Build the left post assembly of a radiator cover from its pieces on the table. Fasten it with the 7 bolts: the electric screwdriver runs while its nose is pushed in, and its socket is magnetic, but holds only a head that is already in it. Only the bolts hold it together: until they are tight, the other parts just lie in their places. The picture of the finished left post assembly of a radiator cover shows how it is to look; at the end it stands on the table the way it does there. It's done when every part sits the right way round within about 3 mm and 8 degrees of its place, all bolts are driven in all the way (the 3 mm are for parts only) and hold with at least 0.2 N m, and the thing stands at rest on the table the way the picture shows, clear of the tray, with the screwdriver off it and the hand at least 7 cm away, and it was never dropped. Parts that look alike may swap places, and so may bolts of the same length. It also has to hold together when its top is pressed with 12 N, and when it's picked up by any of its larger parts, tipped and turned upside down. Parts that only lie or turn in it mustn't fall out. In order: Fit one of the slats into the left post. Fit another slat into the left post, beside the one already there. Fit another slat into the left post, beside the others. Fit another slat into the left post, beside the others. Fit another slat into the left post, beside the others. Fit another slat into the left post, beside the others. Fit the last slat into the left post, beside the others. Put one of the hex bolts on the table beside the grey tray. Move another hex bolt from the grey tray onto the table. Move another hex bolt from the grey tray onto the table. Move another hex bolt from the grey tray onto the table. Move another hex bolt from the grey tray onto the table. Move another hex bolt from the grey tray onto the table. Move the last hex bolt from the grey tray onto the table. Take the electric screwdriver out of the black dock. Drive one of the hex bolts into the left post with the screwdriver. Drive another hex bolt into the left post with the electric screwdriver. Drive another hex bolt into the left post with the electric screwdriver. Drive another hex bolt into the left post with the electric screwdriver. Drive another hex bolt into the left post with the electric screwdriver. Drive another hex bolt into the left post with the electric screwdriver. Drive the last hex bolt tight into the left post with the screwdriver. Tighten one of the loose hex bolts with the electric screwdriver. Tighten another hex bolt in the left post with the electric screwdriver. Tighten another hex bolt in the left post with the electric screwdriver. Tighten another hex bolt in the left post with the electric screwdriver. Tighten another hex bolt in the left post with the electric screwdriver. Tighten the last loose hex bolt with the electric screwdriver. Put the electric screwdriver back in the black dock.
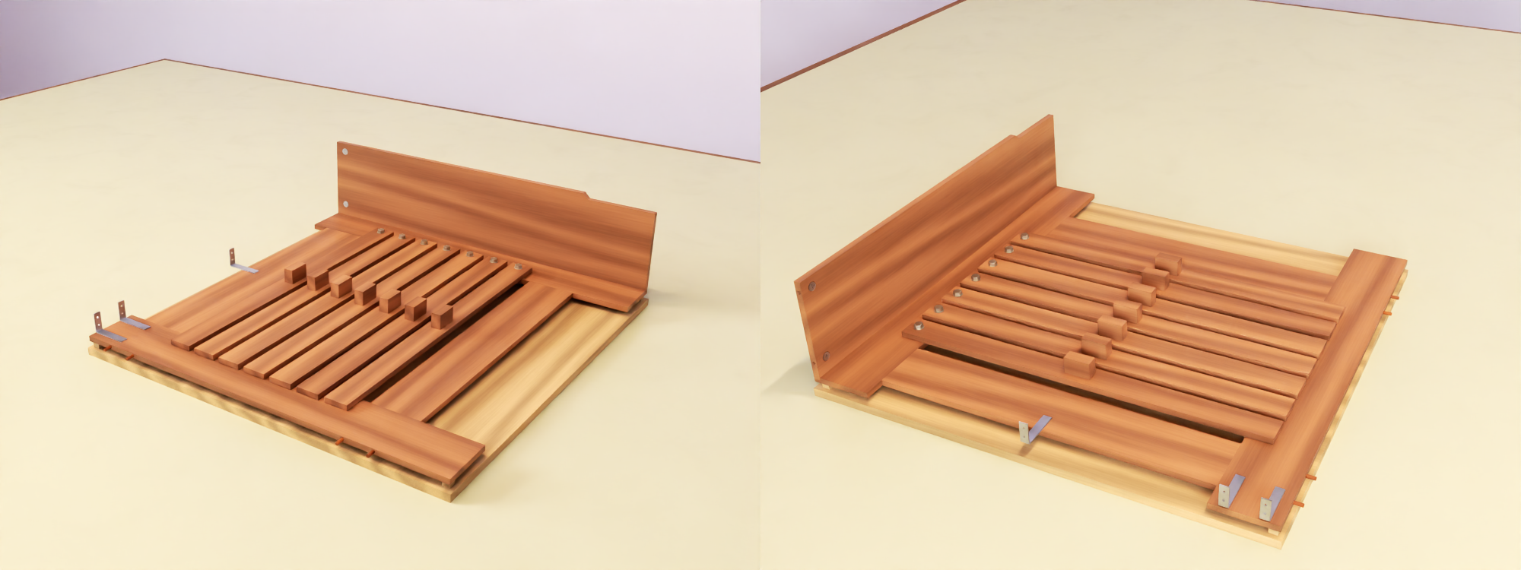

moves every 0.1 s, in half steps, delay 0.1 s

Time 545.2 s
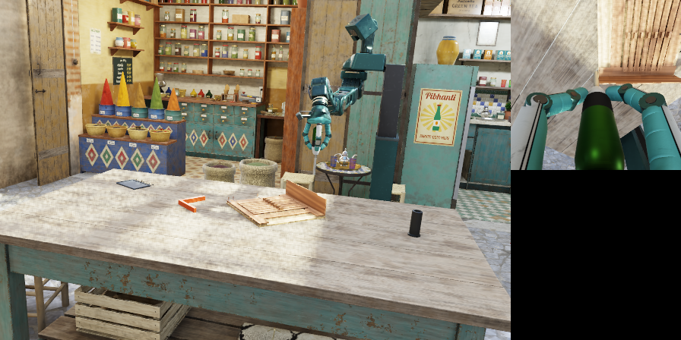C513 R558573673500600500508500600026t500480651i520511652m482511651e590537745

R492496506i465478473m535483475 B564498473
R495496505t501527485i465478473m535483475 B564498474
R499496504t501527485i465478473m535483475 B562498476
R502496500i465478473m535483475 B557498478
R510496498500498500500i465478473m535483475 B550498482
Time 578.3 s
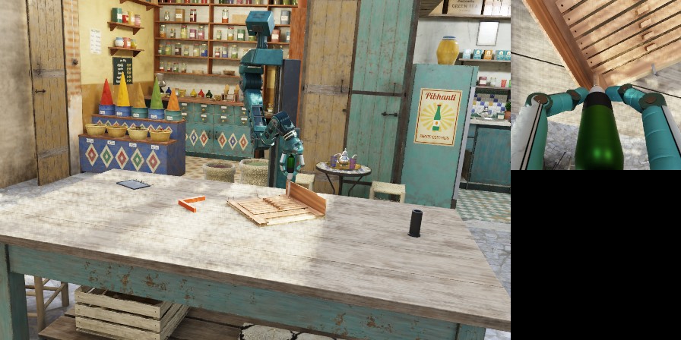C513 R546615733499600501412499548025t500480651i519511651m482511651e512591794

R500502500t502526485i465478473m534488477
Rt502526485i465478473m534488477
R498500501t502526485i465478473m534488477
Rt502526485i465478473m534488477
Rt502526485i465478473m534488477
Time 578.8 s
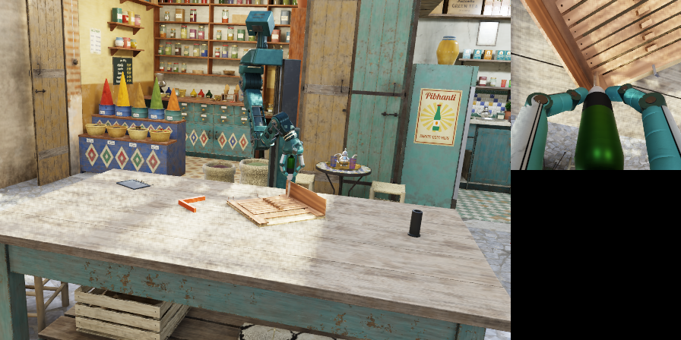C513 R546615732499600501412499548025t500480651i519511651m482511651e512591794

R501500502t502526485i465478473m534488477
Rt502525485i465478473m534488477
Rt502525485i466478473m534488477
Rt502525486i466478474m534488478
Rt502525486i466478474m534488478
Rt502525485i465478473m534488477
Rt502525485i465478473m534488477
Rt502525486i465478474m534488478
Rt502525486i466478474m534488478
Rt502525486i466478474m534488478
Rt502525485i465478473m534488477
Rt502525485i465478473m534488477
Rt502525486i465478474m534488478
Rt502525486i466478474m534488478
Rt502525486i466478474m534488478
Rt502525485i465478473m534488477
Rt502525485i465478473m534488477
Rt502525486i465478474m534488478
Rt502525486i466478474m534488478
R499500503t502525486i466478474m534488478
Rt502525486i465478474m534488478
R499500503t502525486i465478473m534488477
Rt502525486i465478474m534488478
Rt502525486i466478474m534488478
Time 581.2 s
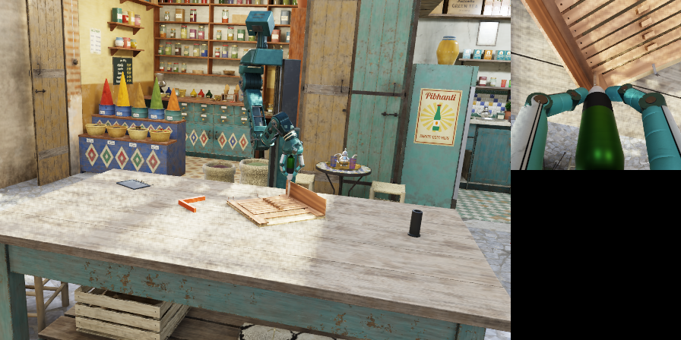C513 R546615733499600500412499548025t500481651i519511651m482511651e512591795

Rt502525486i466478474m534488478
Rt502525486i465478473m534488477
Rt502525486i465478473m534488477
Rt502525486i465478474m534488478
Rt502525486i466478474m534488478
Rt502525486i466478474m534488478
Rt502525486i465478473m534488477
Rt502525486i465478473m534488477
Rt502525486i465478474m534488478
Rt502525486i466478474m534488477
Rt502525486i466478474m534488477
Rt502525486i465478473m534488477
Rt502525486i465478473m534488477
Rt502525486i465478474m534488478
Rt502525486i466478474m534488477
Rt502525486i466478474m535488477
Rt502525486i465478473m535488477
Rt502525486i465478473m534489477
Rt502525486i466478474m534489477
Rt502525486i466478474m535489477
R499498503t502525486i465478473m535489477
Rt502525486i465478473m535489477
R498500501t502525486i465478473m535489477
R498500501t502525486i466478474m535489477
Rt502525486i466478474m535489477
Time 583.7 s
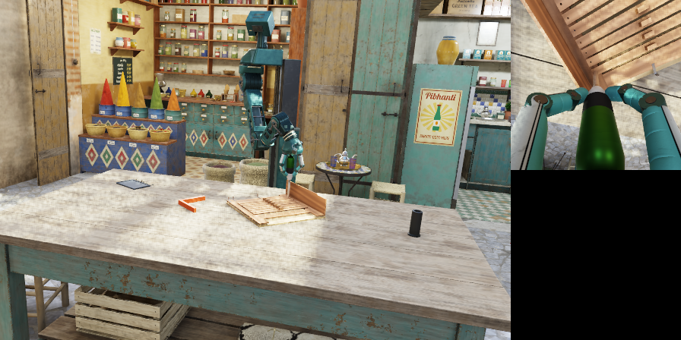C513 R546615733499600500412499548025t500481651i519511651m482511651e512591795

Rt502525486i465478473m535489477
Rt502525486i465478473m535489477
Rt502525486i465478473m535489477
Rt502525486i466478474m535489477
Rt502525486i466478474m535489477
Rt502525486i465478473m535489477
Rt502525486i465478473m535489477
Rt502525486i465478473m535489477
Rt502525486i466478474m535489477
Rt502525486i466478474m535489477
Rt502525486i465478473m535489477
Rt502525486i465478473m535489477
Rt502525486i465478473m535489477
Rt502525486i465478474m535489477
Rt502525486i466478474m535489477
Rt502525486i465478474m535489477
Rt502525486i465478473m535489477
Rt502525486i465478473m535489477
Rt502525486i465478474m535489477
Rt502525486i465478474m535489477
Rt502525486i465478474m535489477
Rt502524486i465478473m535489477
Rt502524486i465478473m535489477
R501504497t502524486i465478473m535489477
R503508497t502524486i465478474m535489477
R501510497t502524486i466478474m535489477
R500510500t502524486i466478474m535489477
R500512500t502524486i466478474m535489477
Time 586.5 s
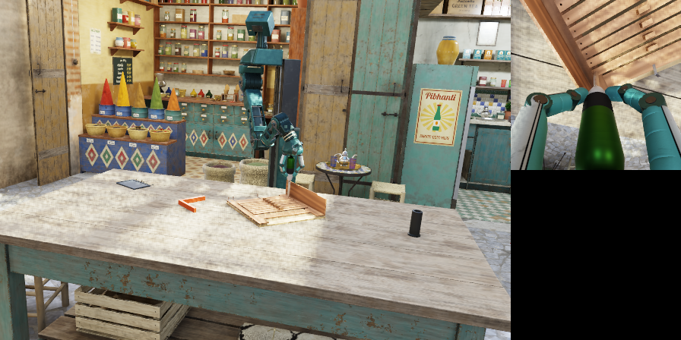C513 R546616733499600500412499548025t500481651i519511651m482511651e512591795

R500512500t502524487i466478474m535489478
Rt502524486i466479474m535489477
R498510501t502524486i466479474m535489477
Rt502524486i466478474m535489477
R498510501t502524487i466479475m535489478
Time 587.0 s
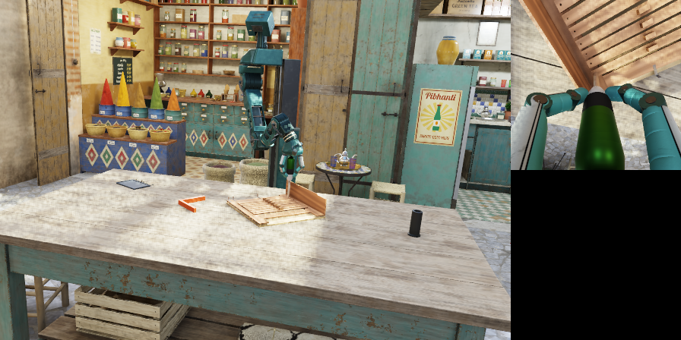C513 R546616733499600500412499548025t500481651i519511651m482511651e512591795

R499510503t502524487i466479475m535489478
Rt502524487i466479475m535489478
Rt502524487i466479474m535489478
Rt502524487i466479474m535489478
Rt502524487i466479475m535489478
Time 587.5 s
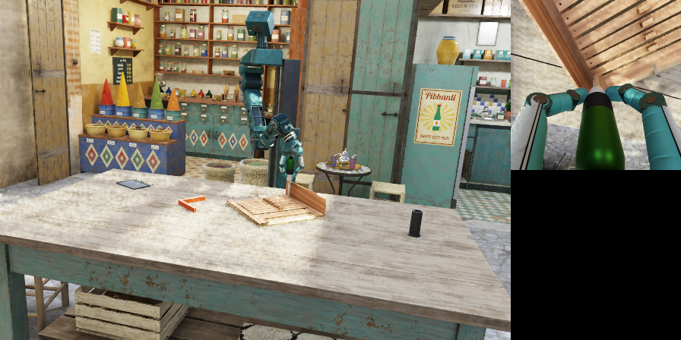C513 R546617733499600500412499548025t500481651i519511651m482511651e512591795

Rt502524487i466479475m535489478
R500510500t502524487i466479475m535489478
Rt502524487i466479474m535489478
R500508500t502524487i466479474m535489478
Rt502524487i466479475m535489478
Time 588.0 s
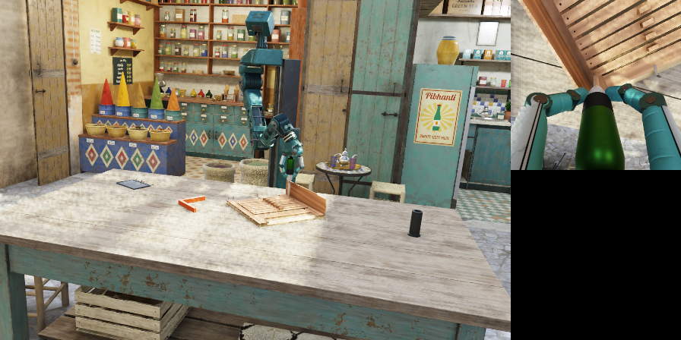C513 R546617733499600500412499548025t500481651i519511651m482511651e512591795

Rt502524487i466479475m535489478
R498510501t502524487i466479474m535489478
Rt502524487i466479474m535489478
R501510502t502524487i466479474m535489478
R501510502t502524487i466479474m535489478
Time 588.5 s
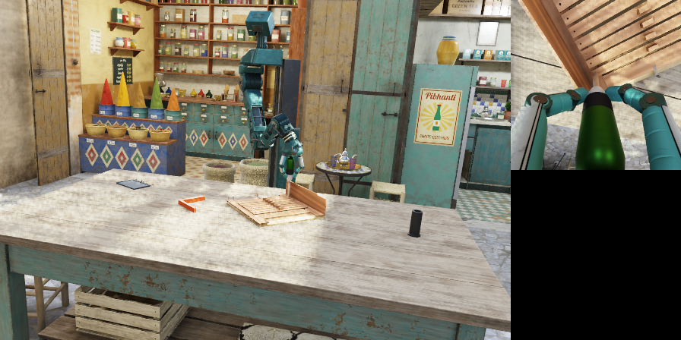C513 R546617733499600500412499548025t500481651i519511651m482511651e512591795

Rt502524487i466479475m535489478
Rt502524487i466479475m535490478
R498508501t502524487i466479475m535490478
R498502501t502524487i466479475m535490478
R500500500t502524487i466479475m535490478
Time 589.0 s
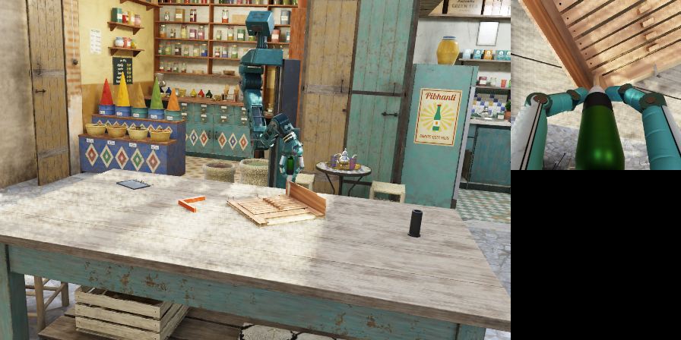C513 R546617733499600500412499548025t500481651i519511651m482511651e512591795

R500498500t502524487i466479474m535490478
Rt502524487i466479474m535490478
R498500501t502524487i466479474m535490478
Rt502524487i466479474m535490477
Rt502524487i466479474m535490478
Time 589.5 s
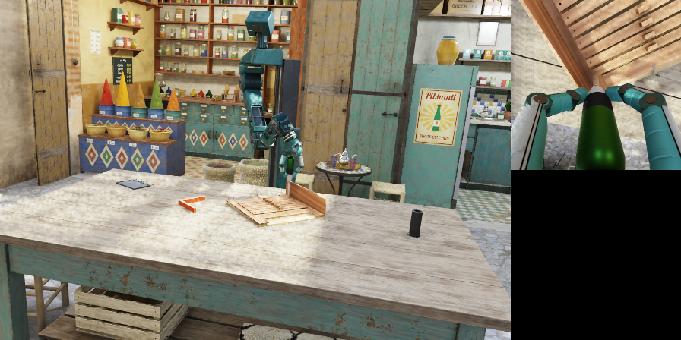C513 R546616733499600501412499548025t500481651i519511651m482511651e512591795

Rt502524487i465479474m535490478
Rt502524487i465478474m535490478
Rt502524487i466479474m535490477
Rt502524487i466479474m535490477
Rt502524487i466479474m535490477
Rt502524487i465478474m535490478
Rt502524487i465478474m535490478
Rt502524487i466479474m535490477
Rt502524487i466479474m535490477
Rt502524487i466479474m535490477
Rt502524487i465478474m535490478
Rt502524487i465478474m535490478
Rt502524487i466479474m535490477
Rt502524487i466479474m535490477
Rt502524487i465479474m535490477
Rt502524487i465479474m535490478
Rt502524487i465479474m535490477
Rt502524487i466479474m535490477
Rt502524487i466479474m535490477
Rt502524487i465479474m535490477
R500498500t502524488i465479474m535490478
R500496500t502524487i465479474m535490477
R500494500t502524487i465479474m535490478
R500488500t502524487i465478474m535490478
R500480500t502524487i465478473m535490477
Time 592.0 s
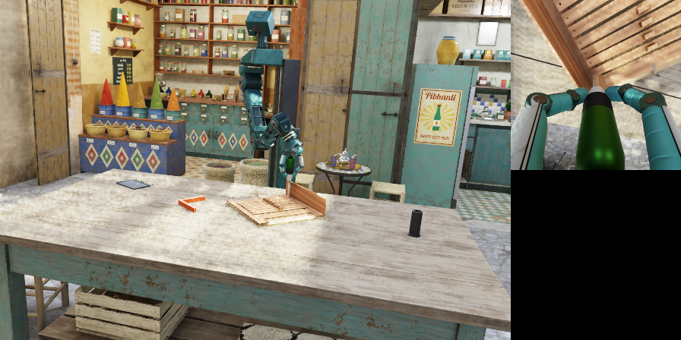C513 R546616733499600501412499548025t500480651i519511651m482511651e512591795

R499472503t502524487i465478473m535490478
R500470504t502524487i465478473m535490478
R500470504t502524487i465478473m535490478
R498476505t502524487i465478473m535490478
R498482505t502524487i465478473m535490478
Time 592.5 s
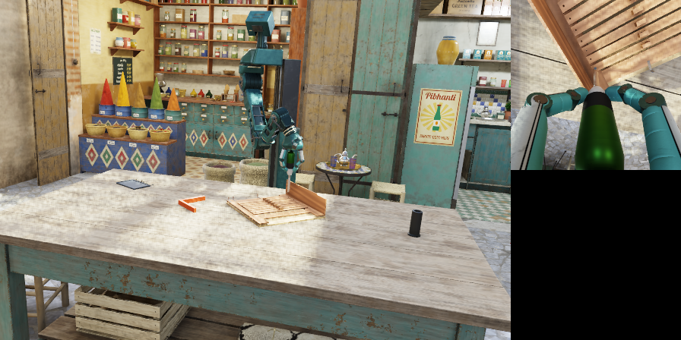C513 R545609734499600501412499548025t500480651i519511651m482511651e512589792

Rt502524487i465478473m535490478
Rt502524487i465478473m535490478
Rt502524487i465478473m535490478
Rt502524487i465478473m535490478
Rt502524487i465478473m535490478
Rt502524487i465478473m535490478
Rt502524487i465478473m535490478
Rt502524487i465478473m535490478
Rt502524487i465478473m535490478
Rt502524487i465478473m535490478
Rt502524487i465478473m535490478
Rt502524487i465478473m535490478
Rt502524487i465478473m535490478
Rt502524487i465478473m535490478
Rt502524487i465478473m535490478
Rt502524487i465478473m535490478
Rt502524487i465478473m535490478
Rt502524487i465478473m535490478
Rt502524487i465478473m535490478
Rt502524487i465478473m535490478
Rt502524487i465478473m535490478
Rt502524487i465478473m535490478
Rt502524487i465478473m535490478
Rt502524487i465478473m535490478
Rt502524487i465478473m535490478
Rt502524487i465478473m535490478
Rt502524487i465478473m535490478
Rt502524487i465478473m535490478
Rt502524487i465478473m535490478
Rt502524487i465478473m535490478
Rt502524487i465478473m535490478
Rt502524487i465478473m535490478
Rt502524487i465478473m535490478
Rt502524487i465478473m535490478
Rt502524487i465478473m535490478
Rt502524487i465478473m535490478
Rt502524487i465478473m535490478
Rt502524487i465478473m535490478
Rt502524487i465478473m535490478
Rt502524487i465478473m535490478
Rt502524487i465478473m535490478
Rt502524487i465478473m535490478
Rt502524487i465478473m535490478
Rt502524487i465478473m535490478
Rt502524487i465478473m535491478
Rt502524487i465478473m535491478
Rt502524487i465478473m535491478
Rt502524487i465478473m535491478
Rt502524487i465478473m535491478
Rt502524487i465478473m535491478
Rt502524487i465478473m535491478
Rt502524487i465478473m535491478
Rt502524487i465478473m535491478
Rt502524487i465478473m535491478
Rt502524487i465478473m535491478
R496490501t502524487i465478473m535491478
R489478500499502498500t502524487i465478473m535491478
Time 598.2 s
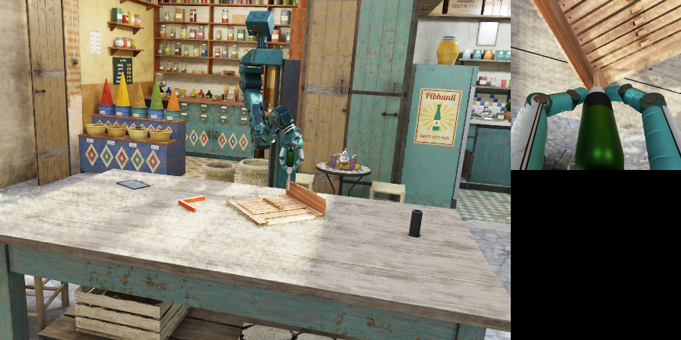C513 R545608734499600501412499548025t500480651i519511651m482511651e512589792

R472472493499502496500t502524487i465478473m535491478
R443480485500504494500t502524487i465478473m535491478
R418492479499506492500t502524487i465478473m535491478
R399504480498508488500t502524487i465478473m535491478
R394506484497510486500t502524487i465478473m535491478
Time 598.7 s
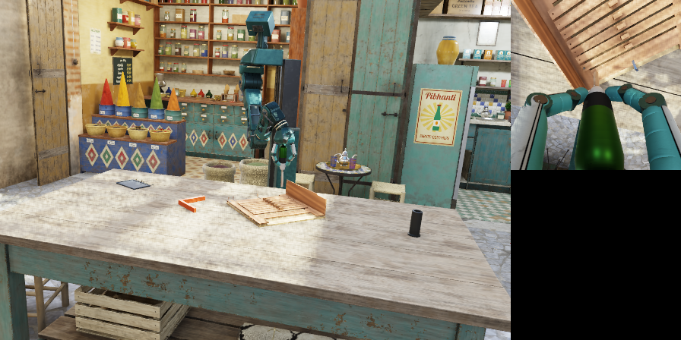C513 R531604730504600500414504551025t500480651i519511651m482511651e503589790

R393502486495510487500t502524487i465478473m535491478
R392502491493510488500t502524487i465478473m535491478
R389506499491510488500t502524487i465478473m535491478
R389508505491512486500t502524487i465478473m535491478
R393510512489514487500t502524487i465478473m535491478
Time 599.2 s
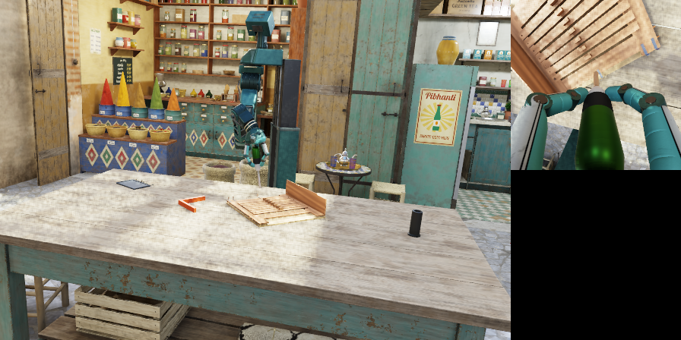C513 R502606728517598492421518558025t500480651i519511651m482511651e485593795

R396512517487516488500t502524487i465478473m535491478
R392512521484516487500t502524487i465478473m535491478
R396510524482518487500t502524487i465478473m535491478
R402516530481520488500t502524487i465478473m535491478
R406522535479522491500t502524487i465478473m535491478
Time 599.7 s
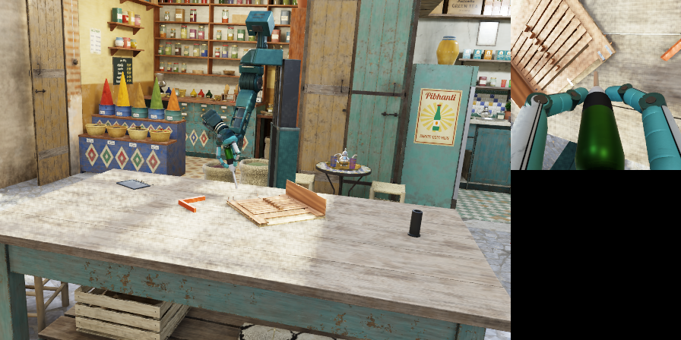C513 R474609732527593475434537566025t500480651i519511651m482511651e474597808

R406528539479526491500t502524487i465478473m535491478
R406530545478528493500t502524487i465478473m535491478
R411532552478528493500t502524487i465478473m535491478
R417532558477530496500t502524487i465478473m535491478
R424530565478532498500t502524487i465478473m535491478
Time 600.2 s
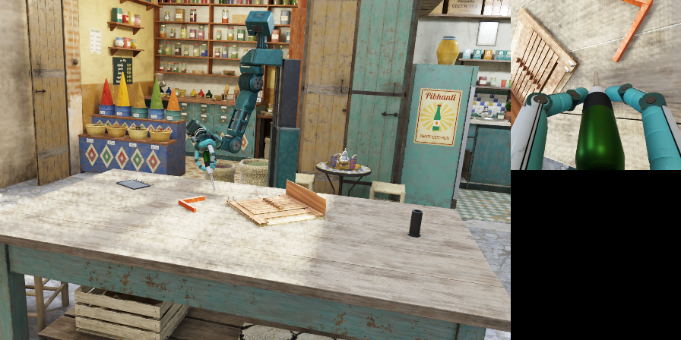C513 R449617744525583450455556570025t500481651i519511651m482511651e475603826

R428526569476534498500t502524487i465478473m535491478
R431526572473538502500t502524487i465478473m535491478
R434524576472540504500t502523487i465478473m535491478
R437518577474542505500t502523487i465478473m535491478
R439514576475546507500t502523487i465478473m535491478
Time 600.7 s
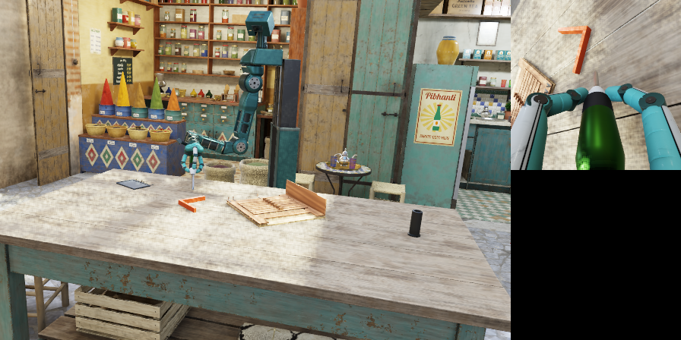C513 R430623760506568427477572566025t500481651i519511651m482511651e484606837

R442510573476548511500t502523487i465478473m535491478
R445510571481548511500t502523487i465478473m535491478
R447512571483548511500t502523488i465478473m535491478
R451518569486548509500t502523488i465478473m535491478
R459522567489546506500t502523488i465478473m535491478
